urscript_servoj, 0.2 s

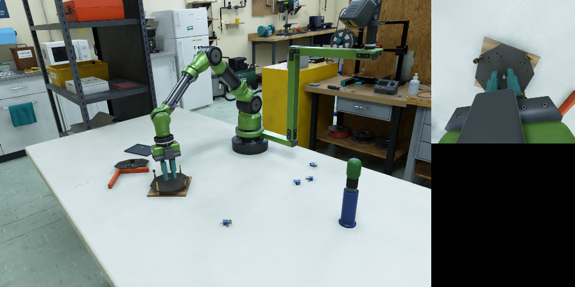R joints -1 37 5 93 -13 57 -88, 467 53 54, 2 8 -100, 97 -25 0, 20. Camera 946 965 590, -56 -73 -38, -77 63 -6
servoj([-0.0148, 0.6432, 0.0827, 1.6220, -0.2225, 0.9953, -1.5300])
rq_move(200)

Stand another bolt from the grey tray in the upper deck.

servoj([-0.0146, 0.6543, 0.0840, 1.6261, -0.2179, 0.9800, -1.5251])
